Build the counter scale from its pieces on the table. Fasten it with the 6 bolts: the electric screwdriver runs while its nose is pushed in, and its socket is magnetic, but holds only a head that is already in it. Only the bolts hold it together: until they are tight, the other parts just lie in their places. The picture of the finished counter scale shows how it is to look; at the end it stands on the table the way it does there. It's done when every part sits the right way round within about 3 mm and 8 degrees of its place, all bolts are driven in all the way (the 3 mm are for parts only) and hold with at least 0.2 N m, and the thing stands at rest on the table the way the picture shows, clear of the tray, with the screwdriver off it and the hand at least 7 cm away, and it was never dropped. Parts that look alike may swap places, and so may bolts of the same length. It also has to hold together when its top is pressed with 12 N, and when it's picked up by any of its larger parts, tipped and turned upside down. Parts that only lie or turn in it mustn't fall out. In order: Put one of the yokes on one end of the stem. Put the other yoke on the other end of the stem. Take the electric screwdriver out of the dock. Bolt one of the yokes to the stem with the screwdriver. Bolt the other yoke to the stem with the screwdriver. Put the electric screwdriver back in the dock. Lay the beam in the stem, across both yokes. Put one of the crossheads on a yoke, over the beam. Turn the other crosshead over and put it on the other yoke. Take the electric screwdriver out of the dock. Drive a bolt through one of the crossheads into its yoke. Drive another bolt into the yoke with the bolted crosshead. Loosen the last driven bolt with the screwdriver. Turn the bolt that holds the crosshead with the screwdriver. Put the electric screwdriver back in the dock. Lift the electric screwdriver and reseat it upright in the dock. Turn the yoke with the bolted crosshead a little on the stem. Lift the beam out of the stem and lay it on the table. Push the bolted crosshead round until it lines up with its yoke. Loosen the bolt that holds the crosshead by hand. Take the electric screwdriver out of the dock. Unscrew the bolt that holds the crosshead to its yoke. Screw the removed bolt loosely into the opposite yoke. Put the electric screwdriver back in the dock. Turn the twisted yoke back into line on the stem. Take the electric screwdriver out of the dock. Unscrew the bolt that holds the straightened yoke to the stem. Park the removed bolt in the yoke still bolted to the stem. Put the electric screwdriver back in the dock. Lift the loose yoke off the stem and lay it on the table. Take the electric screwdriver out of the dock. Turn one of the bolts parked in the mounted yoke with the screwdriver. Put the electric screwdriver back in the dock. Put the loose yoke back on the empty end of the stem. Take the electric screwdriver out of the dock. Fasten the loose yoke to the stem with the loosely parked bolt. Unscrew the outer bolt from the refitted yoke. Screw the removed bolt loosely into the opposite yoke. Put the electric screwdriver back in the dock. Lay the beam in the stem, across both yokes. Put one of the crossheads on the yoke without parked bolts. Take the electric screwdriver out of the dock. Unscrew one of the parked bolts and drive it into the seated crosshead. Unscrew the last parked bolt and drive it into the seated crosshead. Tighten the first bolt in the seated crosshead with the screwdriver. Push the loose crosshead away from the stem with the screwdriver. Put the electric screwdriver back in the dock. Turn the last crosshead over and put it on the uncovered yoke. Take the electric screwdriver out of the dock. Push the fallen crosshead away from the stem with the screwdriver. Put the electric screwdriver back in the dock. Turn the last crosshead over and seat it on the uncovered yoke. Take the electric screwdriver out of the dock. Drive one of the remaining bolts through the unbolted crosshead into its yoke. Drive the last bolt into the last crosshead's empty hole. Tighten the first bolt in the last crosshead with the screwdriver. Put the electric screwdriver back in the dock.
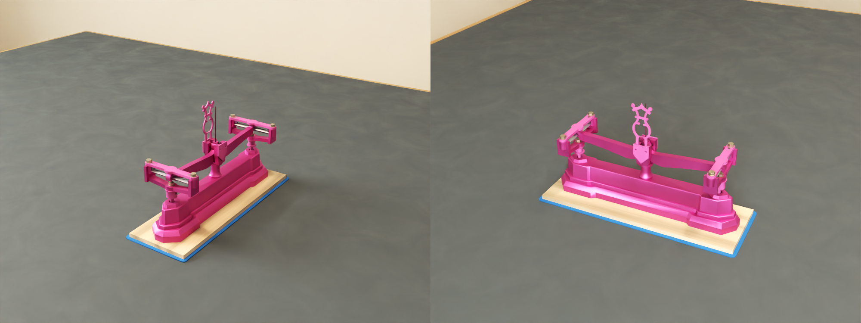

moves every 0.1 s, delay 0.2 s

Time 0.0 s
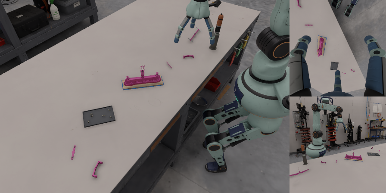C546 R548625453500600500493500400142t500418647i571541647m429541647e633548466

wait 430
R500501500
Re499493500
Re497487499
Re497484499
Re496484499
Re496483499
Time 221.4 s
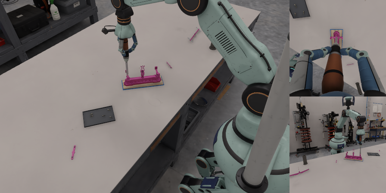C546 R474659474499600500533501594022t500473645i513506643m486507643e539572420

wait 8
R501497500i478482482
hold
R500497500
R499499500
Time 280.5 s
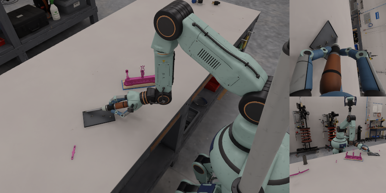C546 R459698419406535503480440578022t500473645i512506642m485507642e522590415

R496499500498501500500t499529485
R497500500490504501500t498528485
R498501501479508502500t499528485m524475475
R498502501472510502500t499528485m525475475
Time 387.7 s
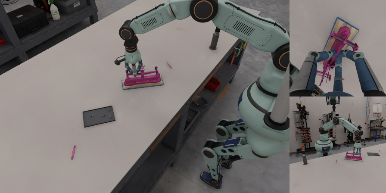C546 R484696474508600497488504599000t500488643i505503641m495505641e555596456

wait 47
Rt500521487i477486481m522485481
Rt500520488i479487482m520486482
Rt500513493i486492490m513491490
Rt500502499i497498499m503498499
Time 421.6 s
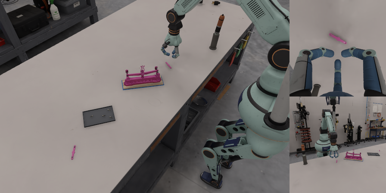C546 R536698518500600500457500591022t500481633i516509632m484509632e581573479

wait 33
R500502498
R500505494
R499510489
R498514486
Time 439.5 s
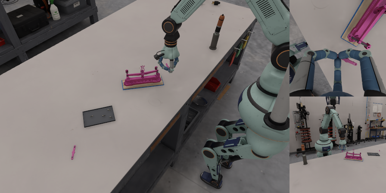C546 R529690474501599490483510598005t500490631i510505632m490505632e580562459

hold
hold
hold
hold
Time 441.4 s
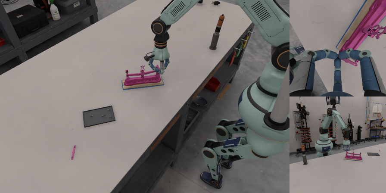C546 R516691471502599487481513597005t500490631i509505631m490506631e573568459

R500502502
R500501503t500501499i497499498m503499498
hold
R500500501
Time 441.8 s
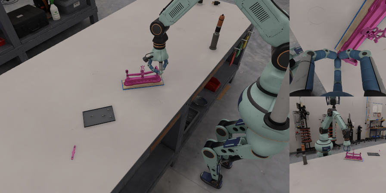C546 R515692471501599487481513597006t500489631i509505631m490505631e573569459

hold
hold
hold
hold
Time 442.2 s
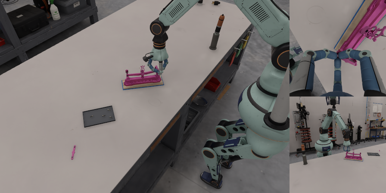C546 R515692472501599487481513597006t500490631i509505631m490505631e573569459

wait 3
Rt500501500
R500501501
R500502501
hold
R499501500501500500500
R500501500
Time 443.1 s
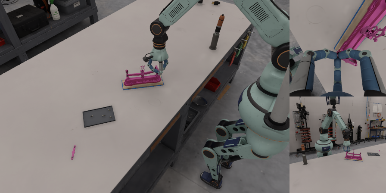C546 R515693472501599487481513597006t500489631i509505631m490505631e573569459

R500500501500500500500
R500499501
hold
hold
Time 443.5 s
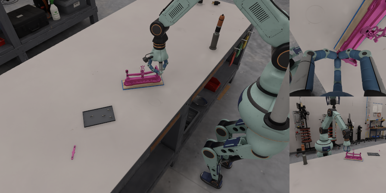C546 R515693472501599488481512597005t500489631i509505631m490505631e572569459

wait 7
R499499502
hold
hold
hold
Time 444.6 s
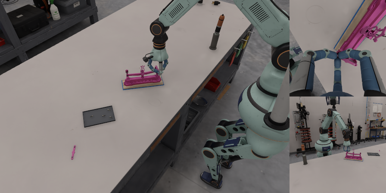C546 R515693472501599488481512597006t500489631i509505631m490505631e573569459

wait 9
R500501501
R500501501501500501500
R500501501502500501500
R500501501502500500500
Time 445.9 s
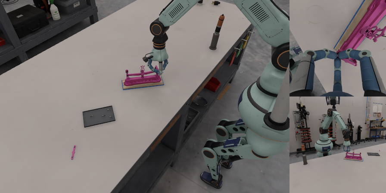C546 R515693472501599488481512597006t500489631i509505631m490505631e572569459

R500502500502500500500
R500502500502500501500
R500501499503500501500
R500501499503500500500
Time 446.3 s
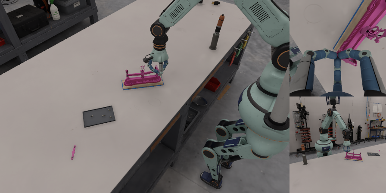C546 R515694472500600491481509598006t500489631i509505631m490505631e573569458

R500502499502500500500
R500502499502500501500t500501499
R501501499502500500500
R501501500
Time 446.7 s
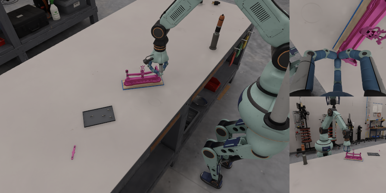C546 R515694472499600495481505598005t500490631i509505632m490505631e573568457

R500501500501500500500
R500500500500500500500
hold
hold
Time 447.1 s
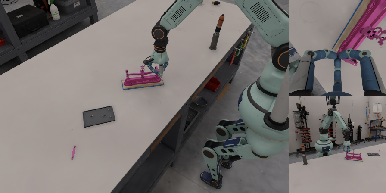C546 R515694472499600497481503598006t500490631i510505631m490506631e572568457

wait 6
Ri498500499m502499499
Ri499500500m501500500
Rt500498500i502501500m498501500
Rt500496500i503502500m497502500
Rt500497500
Rm499501500
Rt500493501i506504501m494503501
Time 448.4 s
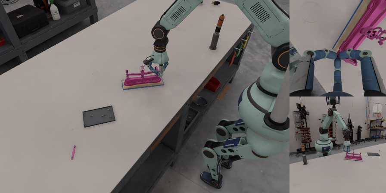C546 R515694472500600496481504598010t500487631i511507631m488507631e572568457

Rt500492502i506504501m494503501
Ri505503501
hold
Rt500499500m498501500
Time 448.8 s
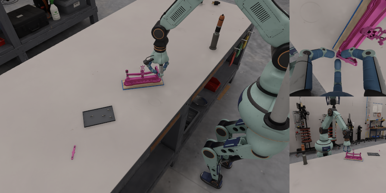C546 R515694472500600496481504598023t500480632i517510632m483510632e572568457

Rt500499500i501500500
R500499500
R500497500
R500493500
R500490500
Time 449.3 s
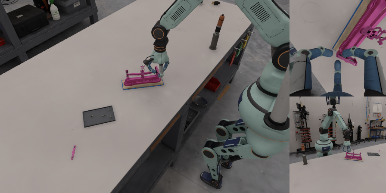C546 R515694472500600496481504598028t500478633i519511633m481511632e573568457

R501486504t500499500i501501500
R502483509501500500500
R504483515502500500500t500498500i502501500m498501500
R506484521502500499500
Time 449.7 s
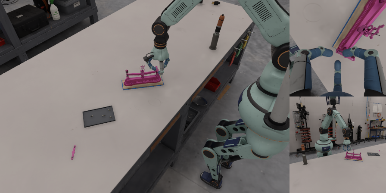C546 R516688474499600497481503598029t500477632i519511633m481511632e576565456

R506488521502500499500t500498500i502501500m498501500
R505491516502500500500
R503494509
R501497504
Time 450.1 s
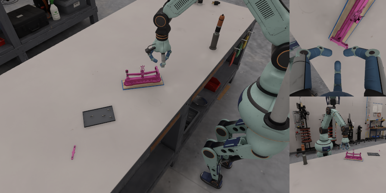C546 R518683481500600499481501598033t500476632i521512633m479512632e579563458

hold
hold
hold
hold
hold
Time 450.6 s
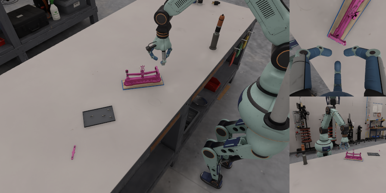C546 R518681483500600500481500598034t500475632i522513633m479512632e580562458

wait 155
R500500499500499500500t500501500i499499500m501500500
R498499498500495500500
R496498496500490500500t500502500
R493497494500483500500t500505497i493496496m506496496
R491495492500477500500t500510495i487493492m512493492
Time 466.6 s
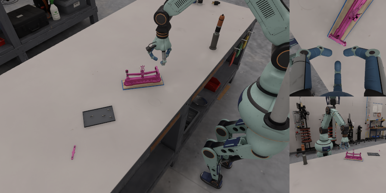C546 R518681482500600500475500597032t500476632i521512633m479512632e580562458

R488495490501472500500t500515492i481489486m519489487
R487495488501469500500t500514492i483490487m518490487
R486494487500468500500t500509497i490494495m510494495
R487494486500467500500t500491507i510507509m490506509
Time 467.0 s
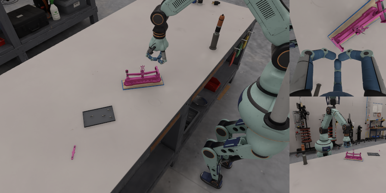C546 R513679478500600501442499581001t500489626i507503623m493504623e578562456

R487495487500467500500
R486496488500468500500i509506507
R486496489500468500500
R486497488500468500500
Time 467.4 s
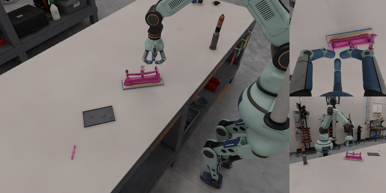C546 R507677473500600500410499543017t500483632i514508631m486508631e576563454

R486497488500468501500
R486497489500468501500
R486497489500468500500
R486498488501468500500
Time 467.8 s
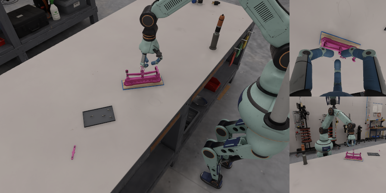C546 R500675467499600500401499488022t500481632i516509633m483509632e573566451

R486499488501468500500
R487500488500468500500
R486501488500468500500
R486501488500468500500
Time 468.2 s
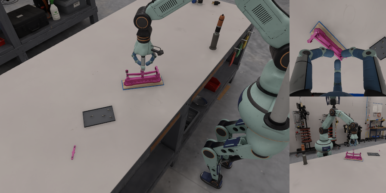C546 R495674462499600500415499448022t500481632i516509633m483509632e570568449

R486501488500468500500
R486502488500468500500
R486502488500467500500
R487502489500469500500
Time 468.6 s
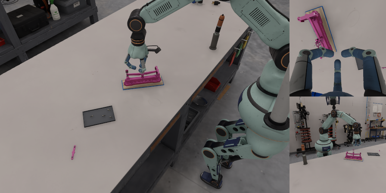C546 R489675457499600499450499414022t500481632i516509633m483509632e566572447

R488501490501473501500
R491502492501478501500
R494501494500485500500
R496501496500491500500
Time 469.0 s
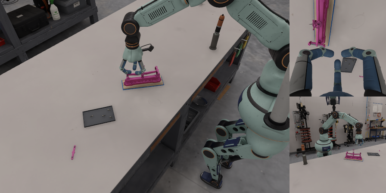C546 R483676452499600500495500400022t500481632i516509633m483509632e562577444

R498501498500496500500
R500500500
hold
hold
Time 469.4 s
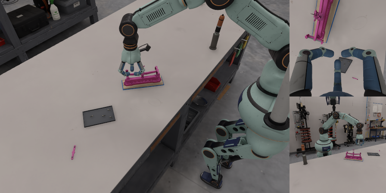C546 R482676451500600500504500400022t500481632i516509633m483509632e561578444

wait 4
B500502500
B500506500
B500509500
B500512500
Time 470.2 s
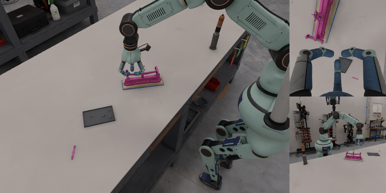C546 R482676450500600500504500400022t500481632i516509633m483509632e561577443

B500515500
B500518500
B500520500
B500523500
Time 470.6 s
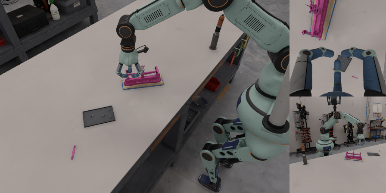C546 R479676446500600500504500400022t500481632i516509633m483509632e558577439

B500525500
B500528500
B500530500
B500532500
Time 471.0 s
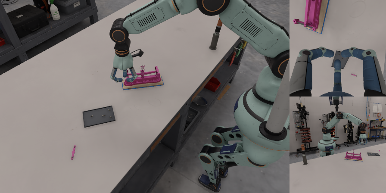C546 R472676437500600500504500400022t500481632i516509633m483509632e551577429

B500533500
B500535500
B500536499
B501537499
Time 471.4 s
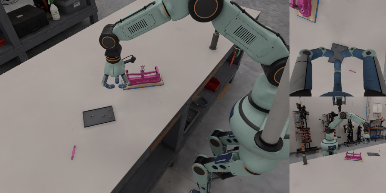C546 R464676426500600500504500400022t500481632i516509633m483509632e542577417

B501537500
B500538500
B500539500
B500540500
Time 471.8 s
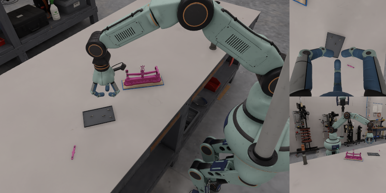C546 R455676414500600500504500400022t500481632i516509633m483509632e534577407

B500538500
B500538500
B500537500
B500537500
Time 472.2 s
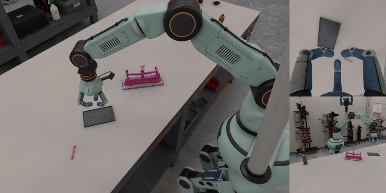C546 R444676399500600500504500400022t500481632i516509633m483509632e522577390

B500536500
B500535500
B500533500
B500530500
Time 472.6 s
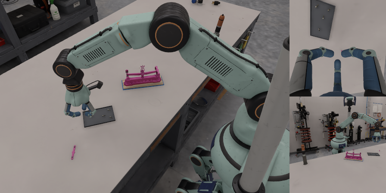C546 R434676386500600500504500400022t500481632i516509633m483509632e512577377

B500528500
B500527500
B500525500
B500522500
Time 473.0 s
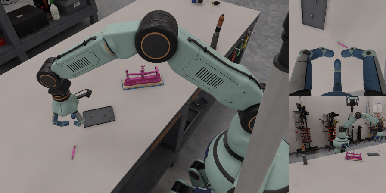C546 R427676376500600500504500400022t500481632i516509633m483509632e506577369

B500519500
B500516500
B500514500
B500511500
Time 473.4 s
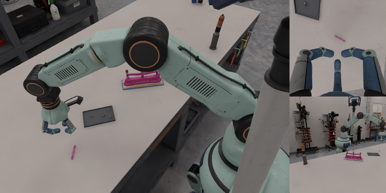C546 R421676368500600500504500400022t500481632i516509633m483509632e500577361

B500507500
B500504500
hold
hold
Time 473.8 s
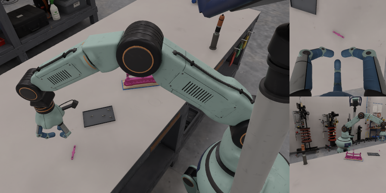C546 R418676364500600500504500400022t500481632i516509633m483509632e498577357

hold
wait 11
R500504500
R500511500
R500521500
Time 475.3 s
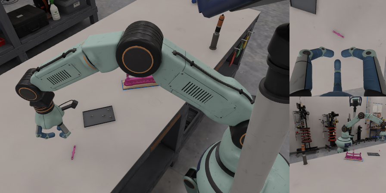C546 R418676364500600500504500400022t500481632i516509633m483509632e497578357

R499530500
R499535500
R498536500500500500500
R499530499
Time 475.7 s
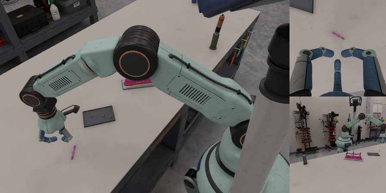C546 R418685364500600500504500400022t500481632i516509633m483509632e495582357

R500521498
R500510499
R500503499
hold
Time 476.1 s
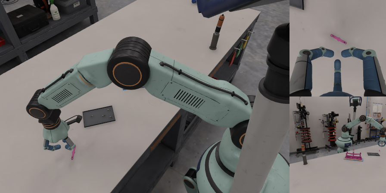C546 R418698363500600500504500400022t500481632i516509633m483509632e491589357

R500500500
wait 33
R500502501
R502505504
R504510508
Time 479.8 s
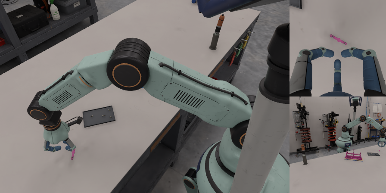C546 R418699363500600500504500400022t500481632i516509633m483509632e491589357

R506515511
R507517513500499500500
R507517514
R506516513
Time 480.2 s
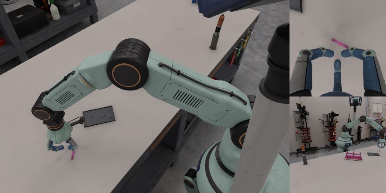C546 R419704367500600500504500400022t500481632i516509633m483509632e490591360

R505514509
R503511506
R501509503
R500507500
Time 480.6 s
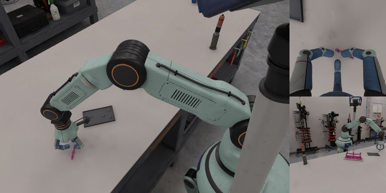C546 R422710372500600500504500400022t500481632i516509633m483509632e489594363

R500505499
R500504500
R500503500
R500503499
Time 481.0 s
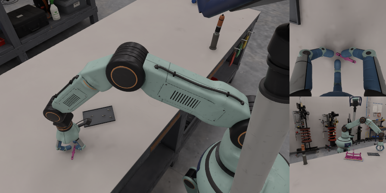C546 R422713372500600500504500400022t500481632i516509633m483509632e489596363

R500502499
R500502500
Ri501501500
hold
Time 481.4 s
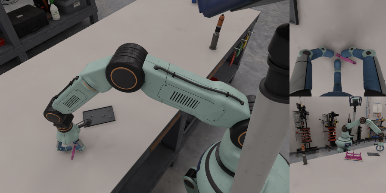C546 R422714372500600500504500400022t500481632i516509632m484509632e489596363

hold
Rt500500501
Ri501501501
hold
Ri501501501m500501501
hold
Rt500502499i497498499m503498499
Ri496498498m504498498
Rt500502499
Rt500502500
Ri499499500
Ri499499500m501499500
Rt500501500i499499500
